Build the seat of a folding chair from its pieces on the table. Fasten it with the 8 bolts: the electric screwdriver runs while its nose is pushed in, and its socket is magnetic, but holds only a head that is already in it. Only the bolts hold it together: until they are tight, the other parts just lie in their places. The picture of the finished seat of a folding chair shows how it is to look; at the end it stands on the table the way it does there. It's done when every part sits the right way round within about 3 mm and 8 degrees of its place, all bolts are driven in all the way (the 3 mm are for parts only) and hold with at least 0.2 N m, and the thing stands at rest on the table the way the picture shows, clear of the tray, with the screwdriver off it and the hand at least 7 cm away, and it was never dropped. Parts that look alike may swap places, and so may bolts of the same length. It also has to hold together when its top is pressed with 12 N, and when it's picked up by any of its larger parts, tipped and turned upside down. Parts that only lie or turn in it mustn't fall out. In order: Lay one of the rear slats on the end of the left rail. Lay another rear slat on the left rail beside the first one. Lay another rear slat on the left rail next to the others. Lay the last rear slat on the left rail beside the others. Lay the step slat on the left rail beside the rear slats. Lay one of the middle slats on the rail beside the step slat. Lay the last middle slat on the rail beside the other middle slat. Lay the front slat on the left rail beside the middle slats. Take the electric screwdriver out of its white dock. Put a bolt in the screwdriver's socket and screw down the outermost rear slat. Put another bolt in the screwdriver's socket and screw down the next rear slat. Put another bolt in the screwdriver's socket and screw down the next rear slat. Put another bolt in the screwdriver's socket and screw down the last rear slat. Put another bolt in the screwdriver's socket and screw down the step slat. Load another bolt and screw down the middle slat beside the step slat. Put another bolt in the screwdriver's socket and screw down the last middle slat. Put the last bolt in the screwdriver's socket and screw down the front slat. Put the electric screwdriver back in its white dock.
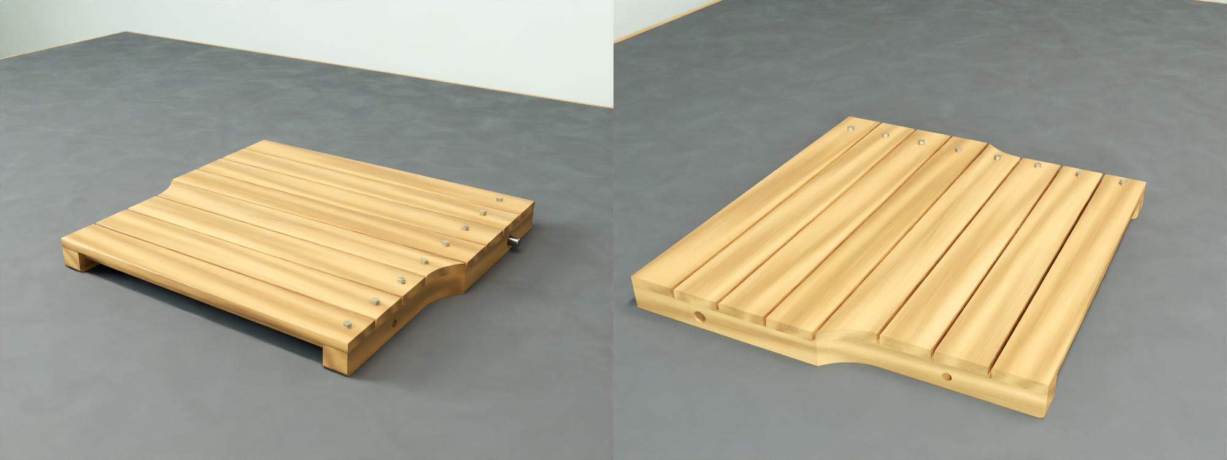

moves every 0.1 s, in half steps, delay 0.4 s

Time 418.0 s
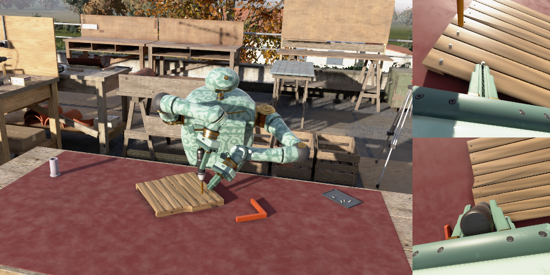C520 R493666624483599498464496593032e451614670 L507703640436564458443497582001e614670677

R493504523516514487500
R501508513
R505506504503502499500
R503500503
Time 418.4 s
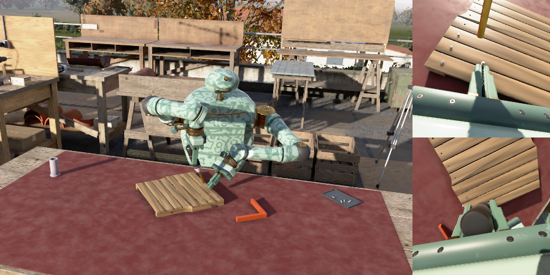C520 R488665630504598521480481596032e440619670 L507701640436564458443497582001e614667676

hold
hold
hold
hold
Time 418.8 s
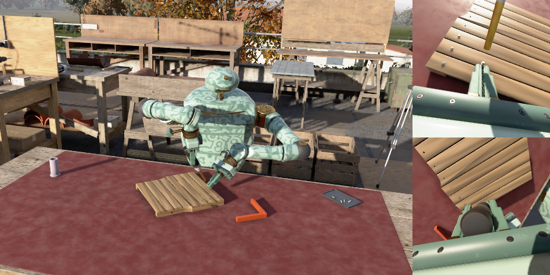C520 R488666633509596525483476596032e438620670 L507701640436565458443497582001e614668677

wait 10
R501502503
R502508505
R505512509
R509516510
R510516508499496497500
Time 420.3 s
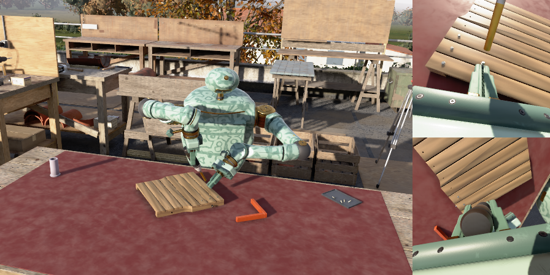C520 R488666633509596525483476596032e438621670 L507700640436564458443497582001e614668677

R509512506495490496500
R506506502489476491500
R503502499480456485500 L499496502
R501500498474446479500 L499496502
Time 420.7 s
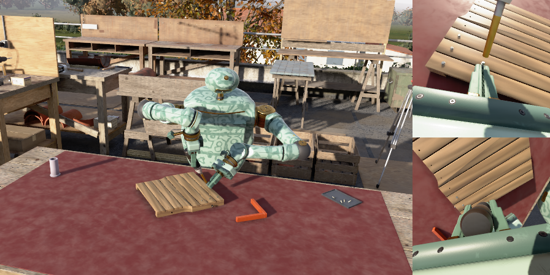C520 R489670634509596525483476596032e437623669 L507701640436564458443497582001e614668677

R501498498472442478500
R503498499472440478500
R504498500471440480500
R504498500471440480500
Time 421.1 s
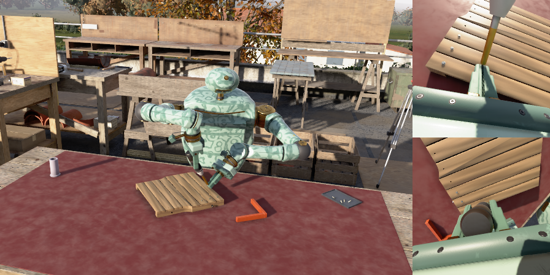C520 R489673634514598515453493588032e431625671 L507700640436565458443497582001e614667677

R504498500472440478500
R504498501475448481500
R504498501482462486500
R502498501489476491500
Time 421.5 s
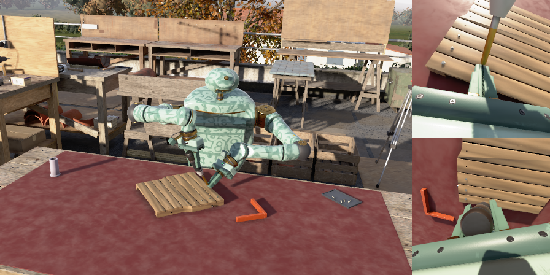C520 R489673632524597503423517562032e422629674 L507701640436565458443497582001e614667677

hold
hold
hold
hold
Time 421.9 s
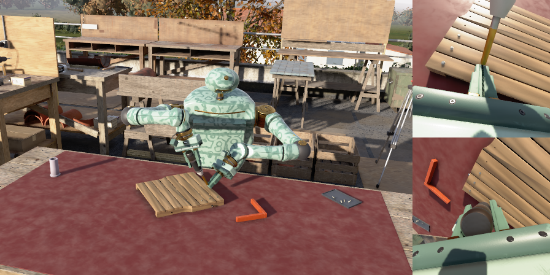C520 R490674630537593497410536526032e416633676 L507701640436565458443497582001e614667677

hold
hold
R501498503
hold
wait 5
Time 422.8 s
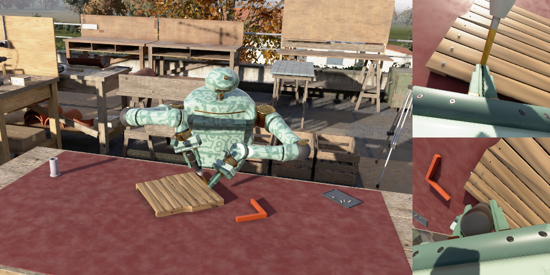C520 R490674630537593497410536526032e416633676 L507700640436565458443497582001e614667677

hold
hold
hold
hold
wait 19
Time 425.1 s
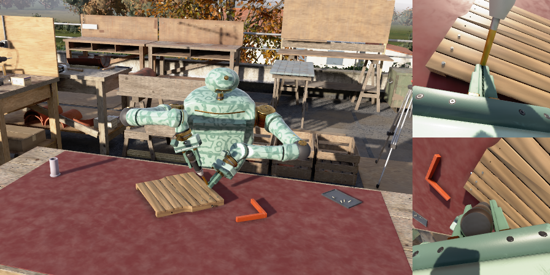C520 R490674630537593497410536526032e416633676 L507700640436565458443497582001e614667677

hold
hold
hold
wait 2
L499500502498500499515
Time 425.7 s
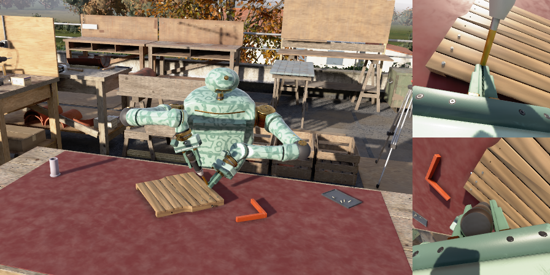C520 R490674630537593497410536526032e416633676 L507700640436565458443497582001e614667677

L499500502498500499511
hold
hold
L501496503
L505492504
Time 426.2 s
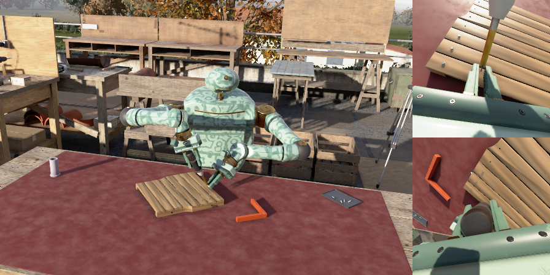C520 R490674630537593497410536526032e416633676 L507701640436564458443498582012e614668676

L514488508
R499494497499500504500 L530484512504498500500
R499492491494502509500 L546482514509494499497
R498486478486504518500 L564484513513490499506
R495478464480506529500 L580488511519488497514
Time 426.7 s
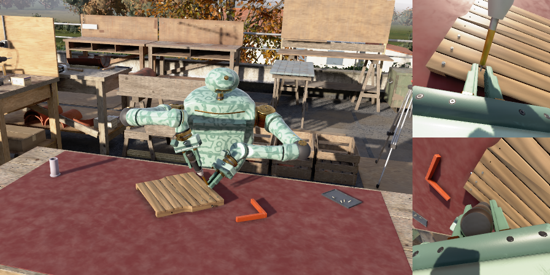C520 R490674630537593497410536526032e416633676 L508700641436564458443498582012e616667677

R495470448475508540500 L592496507523486496500
R496470440472510543500 L600502504526482495489
R498478447473508539500 L603506501526480493500
R498490462480506529500 L601506500526480493500
